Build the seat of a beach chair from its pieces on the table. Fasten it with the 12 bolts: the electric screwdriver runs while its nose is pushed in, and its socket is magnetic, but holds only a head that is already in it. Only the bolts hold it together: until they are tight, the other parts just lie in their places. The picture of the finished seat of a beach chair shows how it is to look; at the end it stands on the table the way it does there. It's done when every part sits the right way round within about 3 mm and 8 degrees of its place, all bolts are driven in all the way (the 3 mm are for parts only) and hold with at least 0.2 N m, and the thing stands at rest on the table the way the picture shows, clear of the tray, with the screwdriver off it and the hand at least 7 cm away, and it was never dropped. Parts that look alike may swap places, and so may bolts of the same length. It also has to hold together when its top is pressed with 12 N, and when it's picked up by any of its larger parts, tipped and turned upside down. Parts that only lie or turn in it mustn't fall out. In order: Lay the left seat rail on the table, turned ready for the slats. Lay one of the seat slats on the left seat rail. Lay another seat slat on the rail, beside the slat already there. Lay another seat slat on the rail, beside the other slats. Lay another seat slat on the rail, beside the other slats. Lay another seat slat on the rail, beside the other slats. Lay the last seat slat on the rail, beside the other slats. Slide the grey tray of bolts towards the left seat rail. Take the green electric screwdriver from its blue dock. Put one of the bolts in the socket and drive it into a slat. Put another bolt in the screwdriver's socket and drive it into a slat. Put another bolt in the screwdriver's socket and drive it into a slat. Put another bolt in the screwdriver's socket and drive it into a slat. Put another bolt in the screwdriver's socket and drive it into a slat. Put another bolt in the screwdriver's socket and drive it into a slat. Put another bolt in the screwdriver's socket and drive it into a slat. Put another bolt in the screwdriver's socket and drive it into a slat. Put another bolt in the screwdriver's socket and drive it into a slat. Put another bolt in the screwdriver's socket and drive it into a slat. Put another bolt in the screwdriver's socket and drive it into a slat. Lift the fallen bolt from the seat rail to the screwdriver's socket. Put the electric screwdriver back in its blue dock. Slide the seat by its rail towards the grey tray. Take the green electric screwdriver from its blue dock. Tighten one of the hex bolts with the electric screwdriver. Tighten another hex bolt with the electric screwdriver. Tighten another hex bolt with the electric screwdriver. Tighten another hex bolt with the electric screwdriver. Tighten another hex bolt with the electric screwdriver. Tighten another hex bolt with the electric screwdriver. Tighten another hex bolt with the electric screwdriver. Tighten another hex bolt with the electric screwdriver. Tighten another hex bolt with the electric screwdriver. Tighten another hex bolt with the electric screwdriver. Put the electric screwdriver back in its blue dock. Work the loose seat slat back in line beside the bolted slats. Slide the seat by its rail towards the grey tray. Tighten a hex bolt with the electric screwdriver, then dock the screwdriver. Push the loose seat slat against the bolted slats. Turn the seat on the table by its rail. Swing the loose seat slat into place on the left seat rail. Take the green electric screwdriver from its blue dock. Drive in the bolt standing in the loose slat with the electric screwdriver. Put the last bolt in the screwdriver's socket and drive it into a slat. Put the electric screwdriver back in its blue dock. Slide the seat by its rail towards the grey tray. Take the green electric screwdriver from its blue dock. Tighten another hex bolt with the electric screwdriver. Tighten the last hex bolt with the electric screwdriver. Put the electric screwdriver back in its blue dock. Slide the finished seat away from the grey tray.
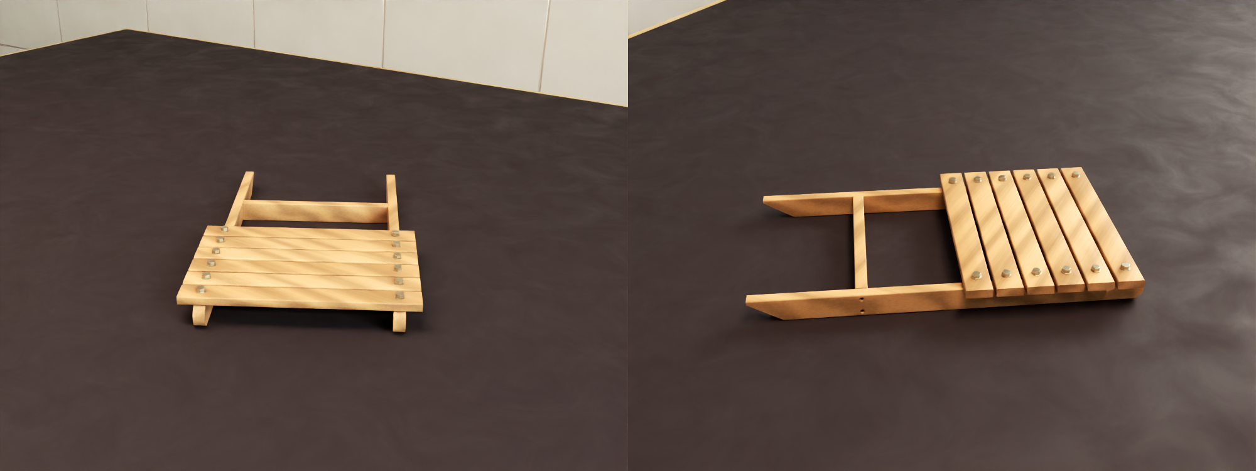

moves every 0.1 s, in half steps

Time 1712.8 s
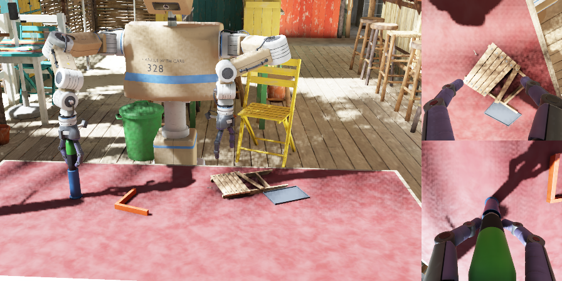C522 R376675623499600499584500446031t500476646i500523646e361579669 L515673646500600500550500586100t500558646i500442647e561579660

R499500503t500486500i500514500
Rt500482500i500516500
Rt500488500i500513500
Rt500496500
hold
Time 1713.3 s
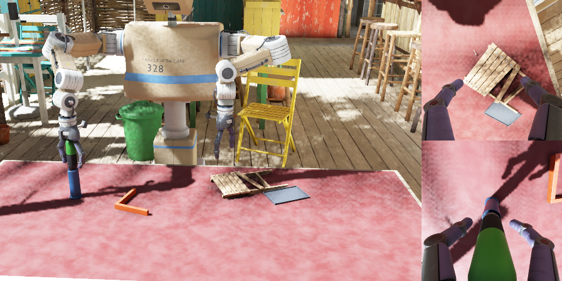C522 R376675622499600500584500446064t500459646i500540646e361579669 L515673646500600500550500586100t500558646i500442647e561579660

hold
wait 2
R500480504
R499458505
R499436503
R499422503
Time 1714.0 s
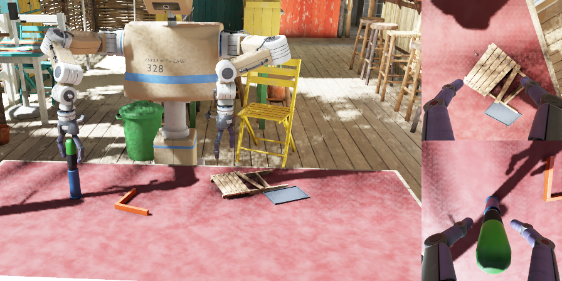C522 R376668623500600499584500446064t500459646i500540646e359575670 L515673646500600500550500586100t500558646i500442647e561579660

R501412502
R500412500
R501420502
R500432504
R500448504
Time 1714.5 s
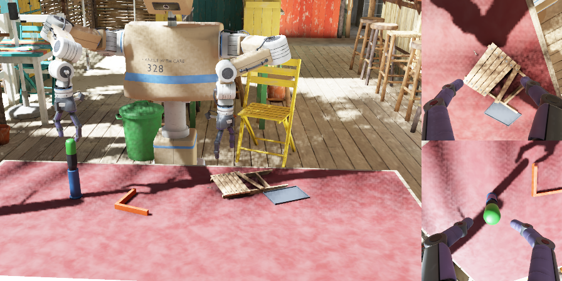C522 R376648622500600499584500446064t500459646i500540646e360564673 L515673646500600500550500586100t500558646i500442647e561579660

R503460505
R503476505
hold
hold
hold
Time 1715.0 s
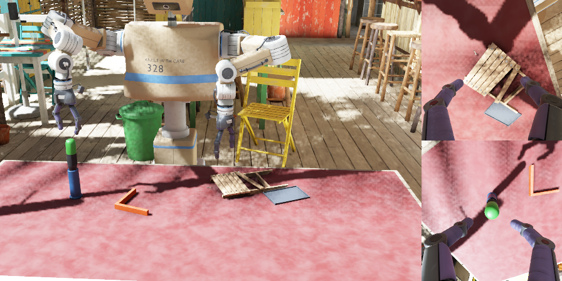C522 R376643623500600500584500446064t500459646i500540646e361561674 L515673646500600500550500586100t500558646i500442647e561579660

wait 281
Lt500503499i500496499
Lt500516497i500484497
Lt500531489i500469490
Lt500536483i500465486
Lt500527484i500470484
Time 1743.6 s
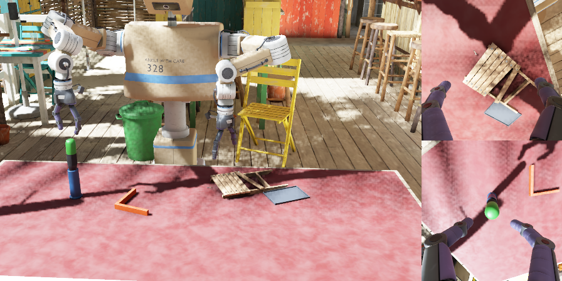C522 R376643623500600500584500446064t500459646i500540646e361561674 L515673646500600500550500586126t500587637i500416640e561579660

Lt500514489
Lt500505495i500491494
Lt500502498
hold
hold
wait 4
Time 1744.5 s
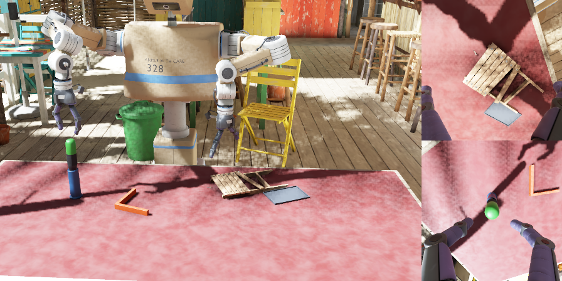C522 R376643623500600500584500446064t500459646i500540646e361561674 L515673646500600500550500586126t500601626i500397629e561579660

L501500502500508500500t500498501i500503502
L504502500500522500500t500496503i500507505
L508506498500540500500t500492506i500512509
L511512496500558500500t500488508i500519512
L511514496500570500500t500492506i500513508
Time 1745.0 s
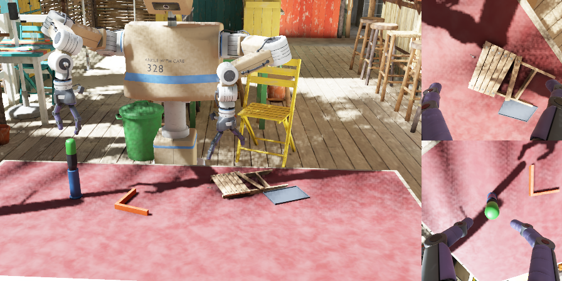C522 R376643623500600500584500446064t500459646i500540646e361561674 L517675645500600500576500565126t500591633i500412639e562580660

L511512496500574500500t500495503i500509504
L510510497500576500500t500499501i500502500e497496499
L510510497498578501500t500502499i500495497
L508508498498578501500t500505498i500490494
L508508498500578500500t500505497i500489493
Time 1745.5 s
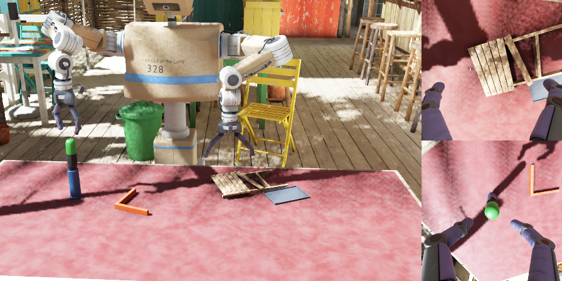C522 R376642623500600499584500446064t500459646i500540646e361561674 L519679644500600500600500500126t500592634i500411637e562580661

L508508498500576500500t500502499i500494496
L507508496500576500500i500498498e494494497
L510508497499578498500t500498502i500502500
L508508498500578500500
L508508498500578500500i500502501
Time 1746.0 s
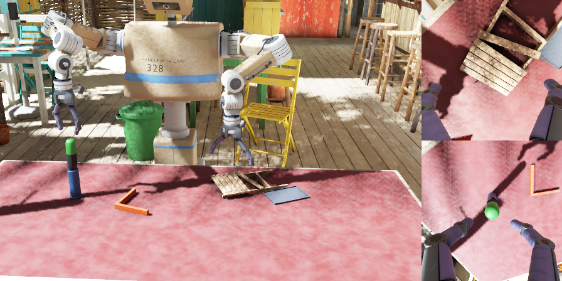C522 R376643623500600500584500446064t500459646i500540646e361561674 L521682643500600501577500436126t500592635i500409635e562579660

L508508498498578501500t500493504i500510505e503512501
L506508499498578501500t500488507i500518509
L508508498500580500500t500483509i500527511e505518501
Re505500497 L508508498500578500500t500486506
L509508499500578500500t500502500i500493499e499508498
